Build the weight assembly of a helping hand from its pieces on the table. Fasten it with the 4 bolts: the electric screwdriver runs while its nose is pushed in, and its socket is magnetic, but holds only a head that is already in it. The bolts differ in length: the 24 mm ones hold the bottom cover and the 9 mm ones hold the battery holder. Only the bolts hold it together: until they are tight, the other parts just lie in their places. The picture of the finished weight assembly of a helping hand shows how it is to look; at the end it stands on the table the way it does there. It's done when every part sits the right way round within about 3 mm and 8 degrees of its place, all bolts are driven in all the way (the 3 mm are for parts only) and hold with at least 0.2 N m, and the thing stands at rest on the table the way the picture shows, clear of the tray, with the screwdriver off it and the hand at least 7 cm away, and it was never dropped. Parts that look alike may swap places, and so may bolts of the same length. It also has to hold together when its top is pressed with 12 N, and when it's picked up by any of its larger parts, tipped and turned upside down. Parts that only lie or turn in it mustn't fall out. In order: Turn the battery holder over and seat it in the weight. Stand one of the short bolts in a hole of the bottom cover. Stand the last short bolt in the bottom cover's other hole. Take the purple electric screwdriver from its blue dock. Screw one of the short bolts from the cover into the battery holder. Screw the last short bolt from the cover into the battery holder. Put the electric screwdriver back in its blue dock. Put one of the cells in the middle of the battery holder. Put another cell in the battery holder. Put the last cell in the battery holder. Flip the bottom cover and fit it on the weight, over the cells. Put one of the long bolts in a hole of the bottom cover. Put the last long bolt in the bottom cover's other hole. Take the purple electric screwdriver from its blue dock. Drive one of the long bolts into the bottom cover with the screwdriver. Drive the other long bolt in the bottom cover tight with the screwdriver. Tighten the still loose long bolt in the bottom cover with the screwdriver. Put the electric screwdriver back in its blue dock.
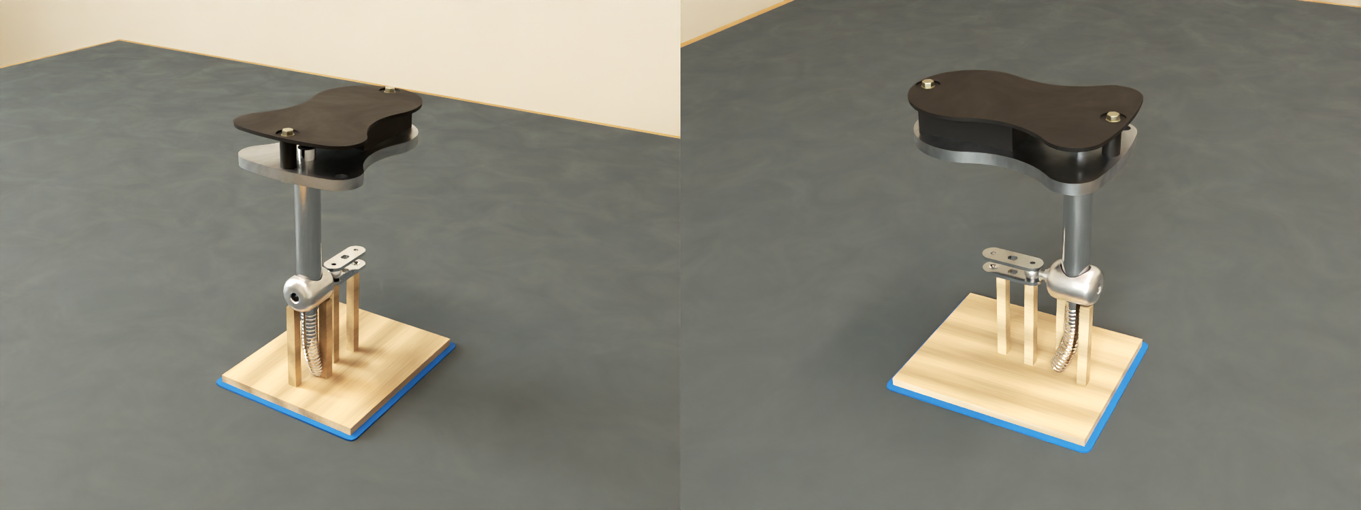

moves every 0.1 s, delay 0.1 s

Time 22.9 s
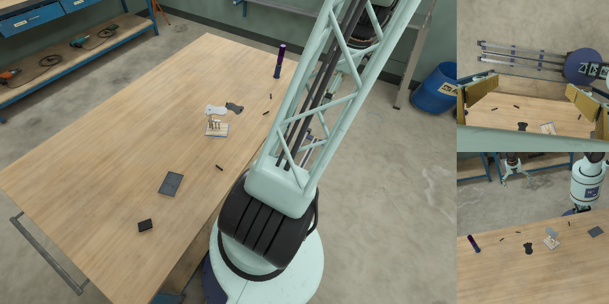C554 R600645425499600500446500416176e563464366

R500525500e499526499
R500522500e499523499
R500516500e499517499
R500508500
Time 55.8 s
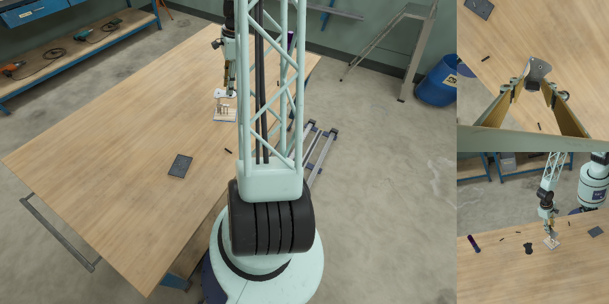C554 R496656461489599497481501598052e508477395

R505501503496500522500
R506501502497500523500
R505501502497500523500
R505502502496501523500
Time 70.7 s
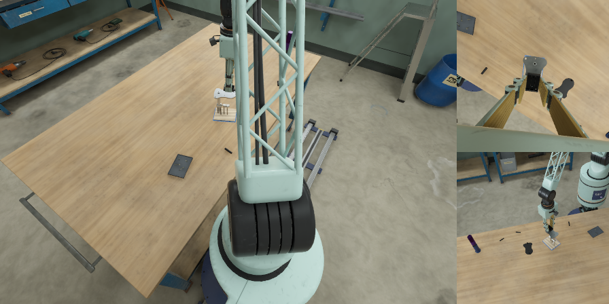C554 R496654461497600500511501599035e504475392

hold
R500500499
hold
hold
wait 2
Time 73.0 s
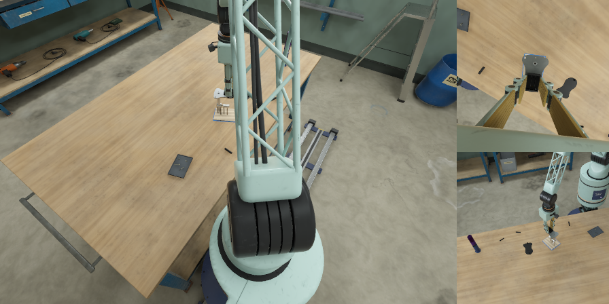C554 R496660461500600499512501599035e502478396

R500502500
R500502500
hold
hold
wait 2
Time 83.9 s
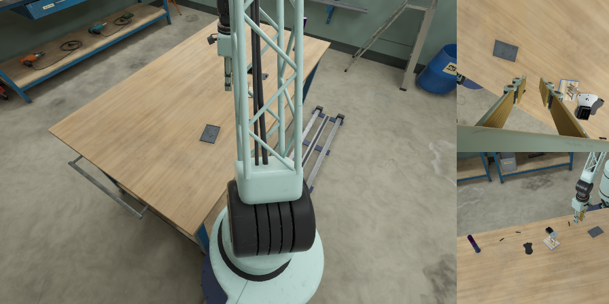C554 R496652461501600500512500599040e503474391

B500567500
B500563499
B501559499
B501554500
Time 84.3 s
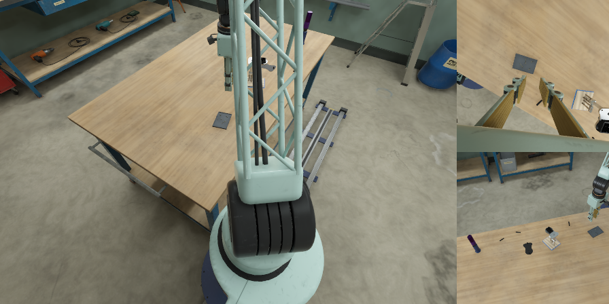C554 R496652461501600500512500599040e502474391

B500549500
B500543500
B501536500
B501527500
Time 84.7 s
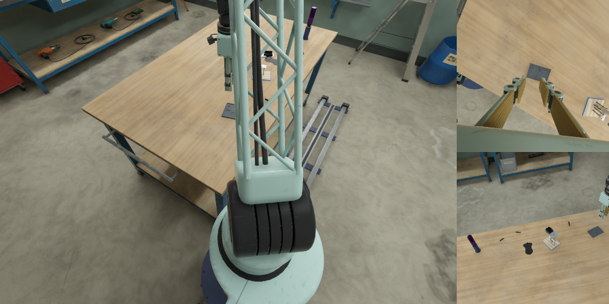C554 R496652461501600500512500599040e503474391

R500501501499500500500 B500519500
B500511500
hold
hold
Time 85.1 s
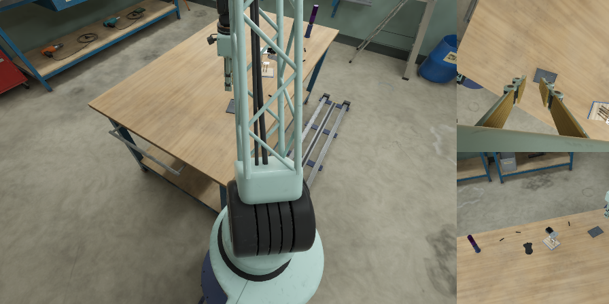C554 R496652461501600500512500599040e503474391

R501500500
hold
hold
hold
hold
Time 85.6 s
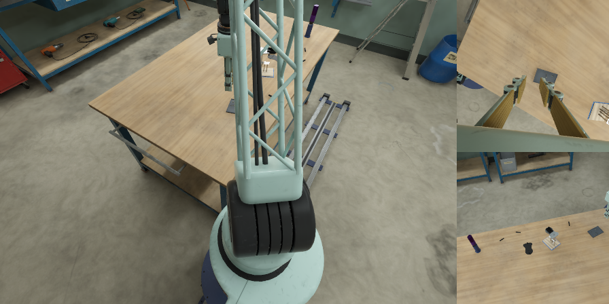C554 R496652461501600499512501599040e503474391

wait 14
R501501501500498500500
R502505506500492500500
R503510511500484500500
R505515517500476500500
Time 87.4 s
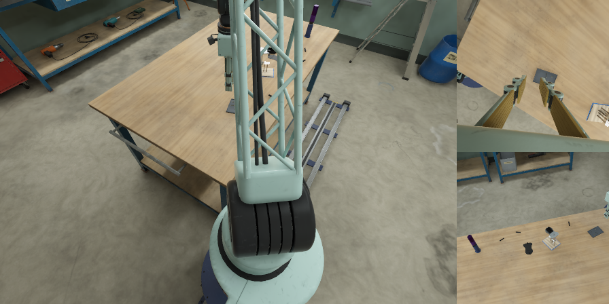C554 R496653462501600499507501600040e503475392

R506517520500471500500
R507519522500467500500
R507519523501465500500
R506519523502465500500
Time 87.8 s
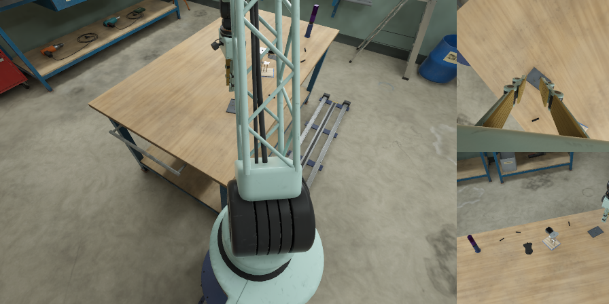C554 R498659469501600499473502596040e504482400

R505519523502465500500
R506521523501465500500
R507521523501465500500
R506523522502464500500
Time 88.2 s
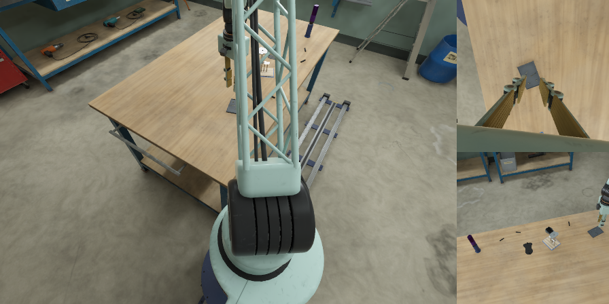C554 R502668480501600499425501566040e505491409

R504524518502465500500
R503525515502467500500
R503524512502470500500
R502520508501476500500
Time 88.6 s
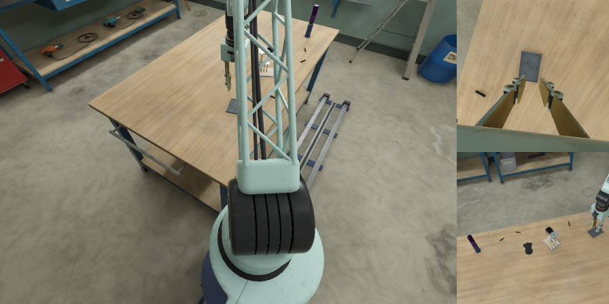C554 R504678488500600499402501521040e507501416

R501514505501483500500
R500508502502492500500
R501502500502498500500
R500499500501500500500
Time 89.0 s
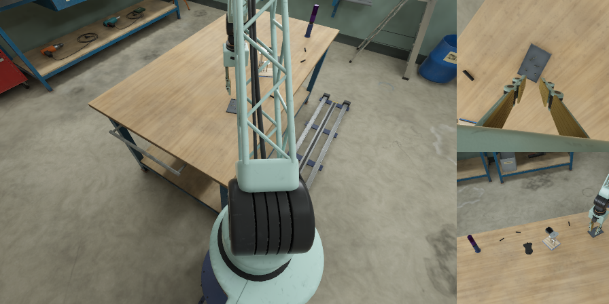C554 R504685491500600500400500494040e507506420

hold
hold
hold
hold
hold
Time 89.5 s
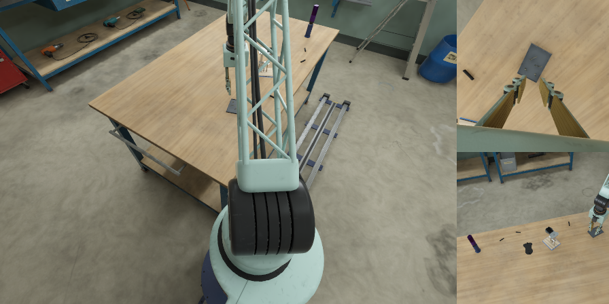C554 R504684491500600501400500494040e507506420

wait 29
R501500500500499500500
R503500498498495499500
R505501495495489498500
R508503493492483496500
R510505491490479495500
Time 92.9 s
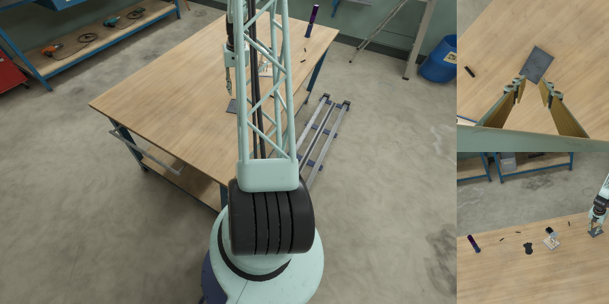C554 R506685490502600496401501483040e507507421

R511509491489476495500
R511512490488474494500
R510514491488475494500
R508514492489477494500
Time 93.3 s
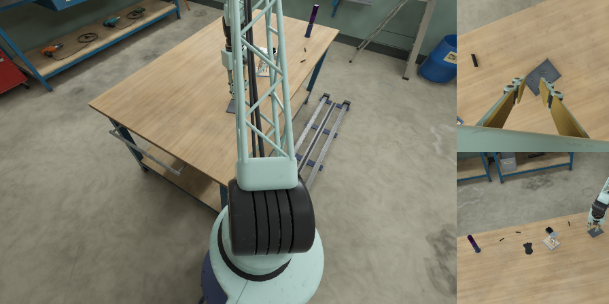C554 R510688486512598483413502450040e505514425

R507513495491481494500
R505510497494485495500
R503506498497492497500
R501502499499497498500
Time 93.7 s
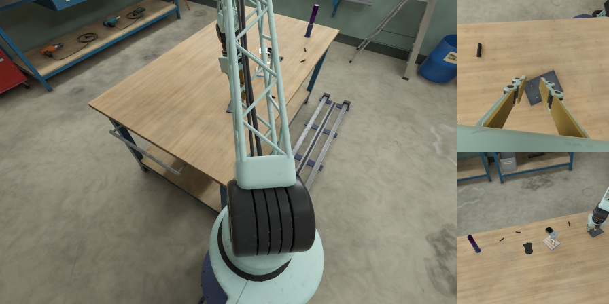C554 R513693485523595477429500430040e500522429

hold
hold
R500500500500500500500
hold
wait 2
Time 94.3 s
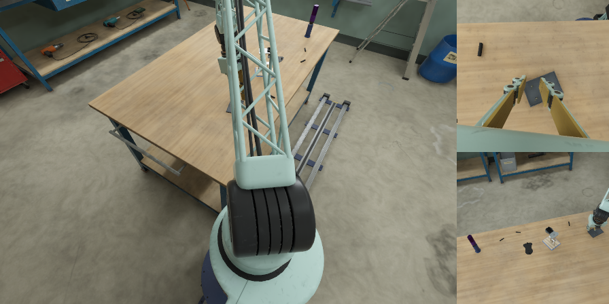C554 R513693485524594477430500429040e499523429

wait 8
R500501500500501500500
R500503500500501500471
R500504499500502500500
R499505499500502500500
R500505499500502500500
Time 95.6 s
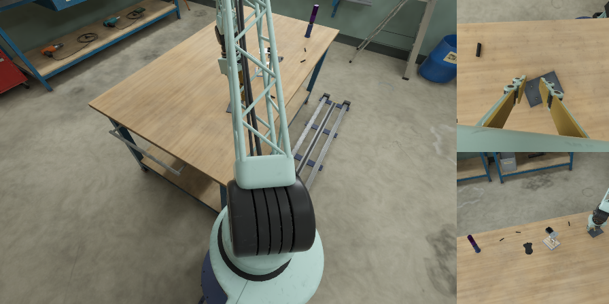C554 R513694484524594476428500431032e499524430

R500505500
R501505500
R500505500
R500505499
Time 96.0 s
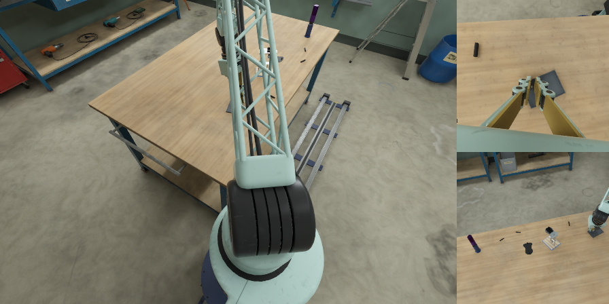C554 R513696484523594476427500431011e499525431

R499503499
R499503500
hold
R500503500
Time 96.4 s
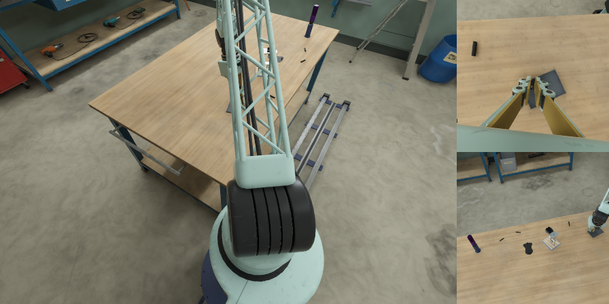C554 R513698484523594476427500431011e499526431

R500500500
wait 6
R500500500500500500495
R500500500500500500495
R500500500500500500495
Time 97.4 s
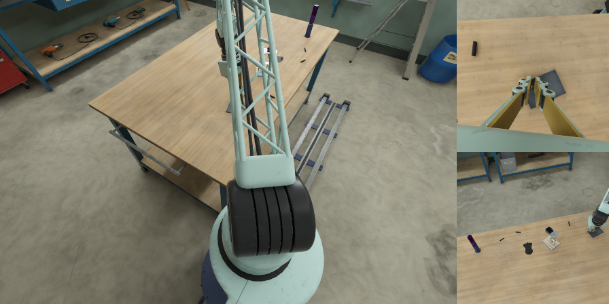C554 R513698484523594476427500431011e499526431

R500500500500500500492
hold
hold
hold
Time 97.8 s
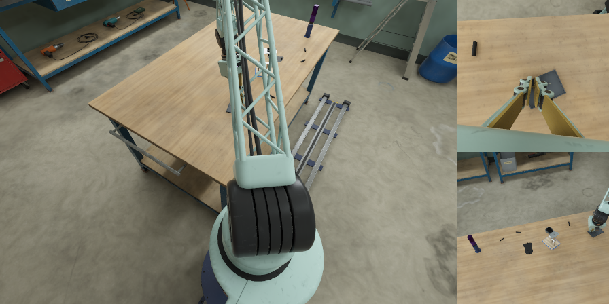C554 R513698484523594476427500431006e499526431

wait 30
R500497500
R500491501500501501500
R500481501500505502500
R501472502501510504500
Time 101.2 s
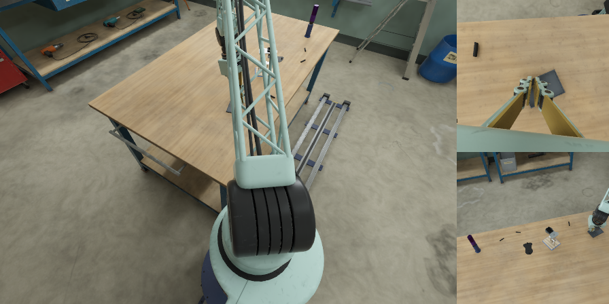C554 R513695484522594476426500432006e499525431

R504463505501518506500
R507457509501524509500
R510454514501529512500
R513455518501532514500
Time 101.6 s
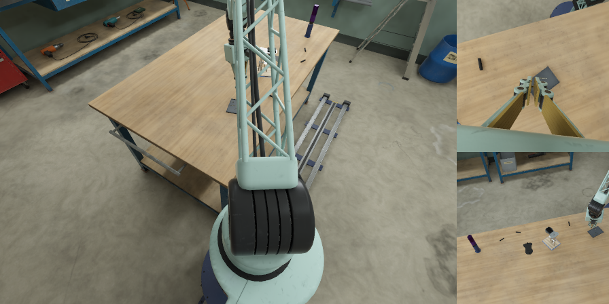C554 R514680487508596475411495454006e507516426

R516458524501533514500
R519461529500533514500
R522464532500533515500
R525468535501534515500
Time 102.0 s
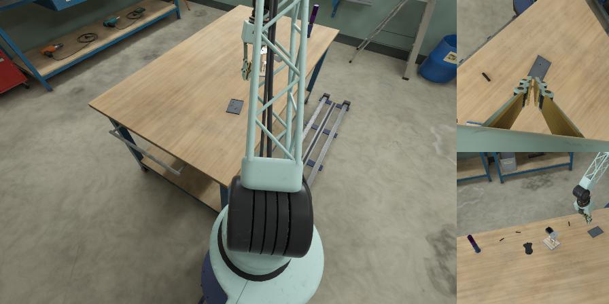C554 R521662496481596479402480498006e525509422

R528472539501533515500
R529476543501533515500
R530479544500532515500
R530482544501533516500
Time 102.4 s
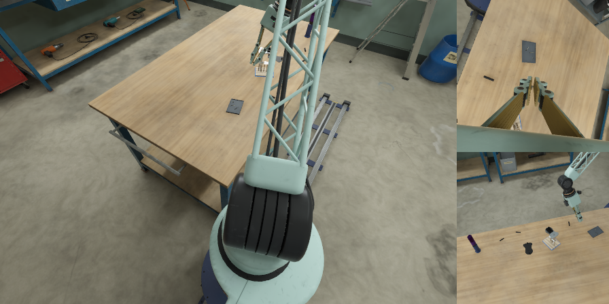C554 R532651512457590493417464542006e543512421

R530485544501532516500
R530488544501532516500
R530490545501532516500
R531491545502532517500
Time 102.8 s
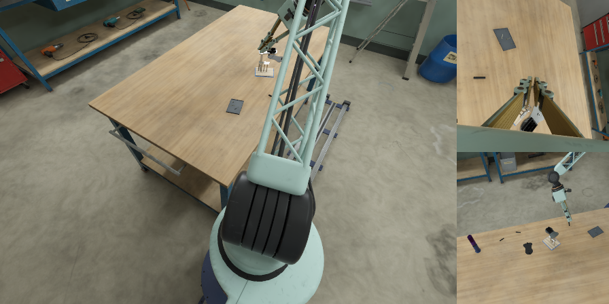C554 R544645529441579513451452573006e558520421

R533493545502531517500
R533497545501531517500
R533499545501530517500
R534501546502530518500
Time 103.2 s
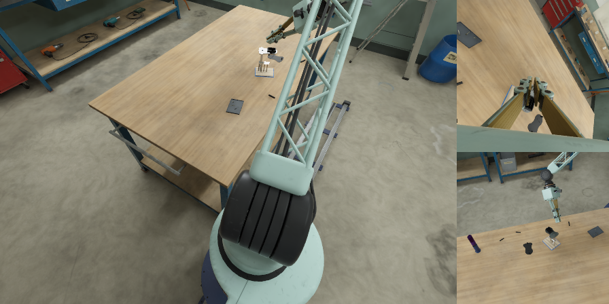C554 R556643547435566538497448585006e570528421

R534503547502530518500
R533505548502530519500
R532507547502529519500
R532509545503529519500
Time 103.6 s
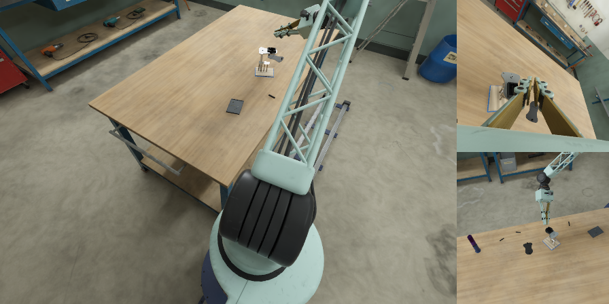C554 R569644566439550561542454579006e577539423

R531513545503529519500
R529516544503529519500
R527521542504528520500
R525526537504528520500
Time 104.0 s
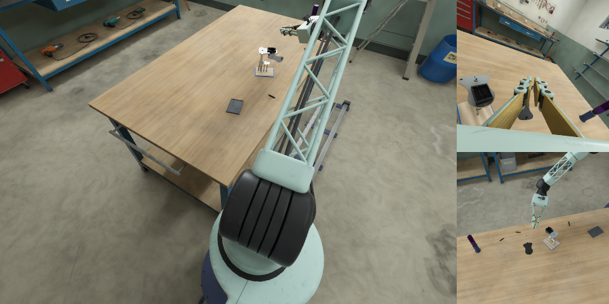C554 R579648582451537579574469560006e579552427

R523533532504527519500
R518536526504525518500
R512534518504521515500
R508527510504516511500
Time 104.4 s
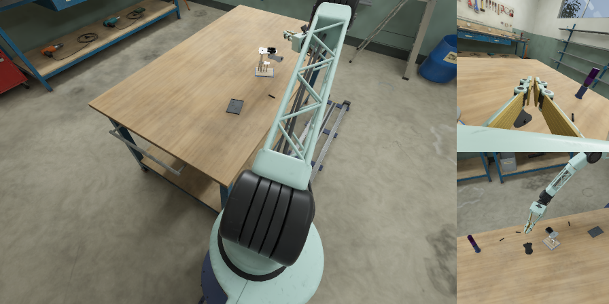C554 R588662597474522594596494528006e576568432

R505516504502510506500
hold
hold
hold
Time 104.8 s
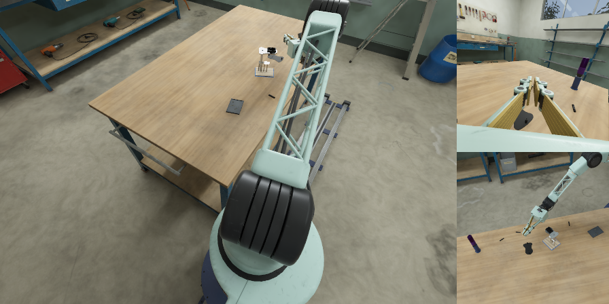C554 R590667599483518597599501517006e572574435

hold
hold
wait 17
R500504500
R500512498
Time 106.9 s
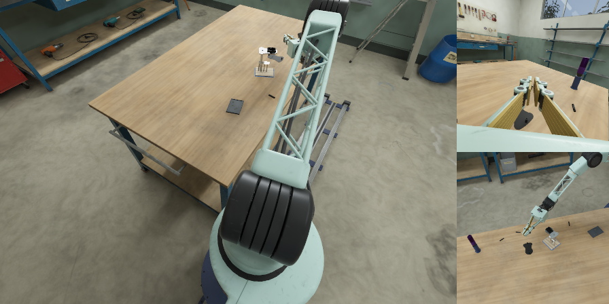C554 R590667599483518597599501517006e572574435

R500522497
R500531497
R500537498
R500539497
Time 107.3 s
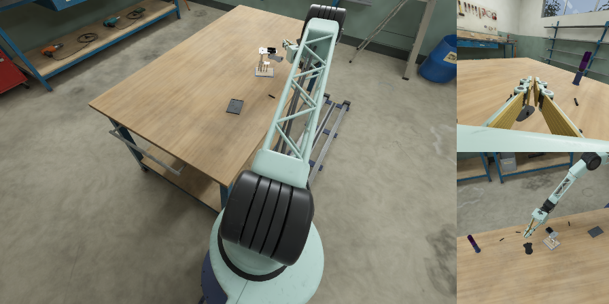C554 R590675598483519597599501517006e572580436

R501536496
R501530496
R500520497
R500509499
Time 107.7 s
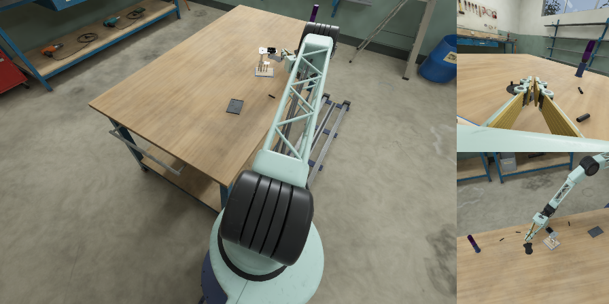C554 R590690597483518597599501517006e573593436

hold
hold
hold
hold
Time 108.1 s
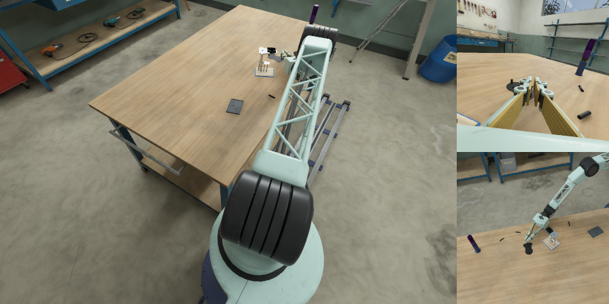C554 R590692597483518597599501517006e573595436

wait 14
R500501500
hold
R500502500
R499503500
R499504500
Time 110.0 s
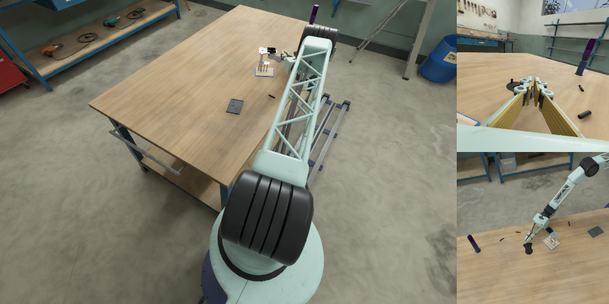C554 R590692597483518597599501517006e573595436

R499504500
R500503500
R501503500
R501502500
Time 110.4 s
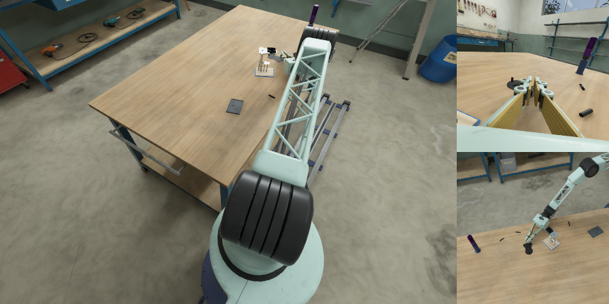C554 R590694596483518597599501517006e573597436

R500502500
hold
R500501500
R500501500
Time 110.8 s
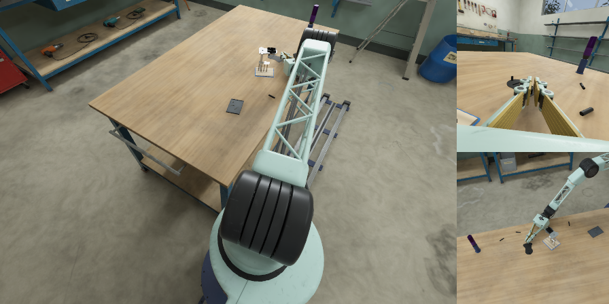C554 R590695596483518597599501517006e573598436

R500502500
hold
R500501500
R500501500
